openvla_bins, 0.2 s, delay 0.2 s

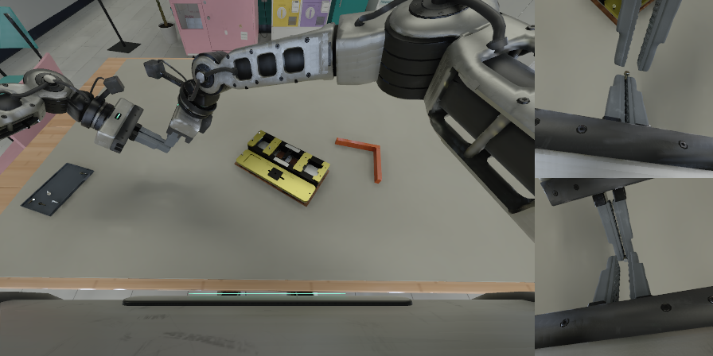R -228 -95 459, -67 41 62, 0 -84 55, 12. L -256 -80 484, 71 39 59, 0 84 -55, 2. Base. Head 0 57. Camera 465, 0 -55 -84

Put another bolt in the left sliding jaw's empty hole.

123 130 133 128 128 128 28 128 128 128 128 128 128 8 128 128 128 128 128
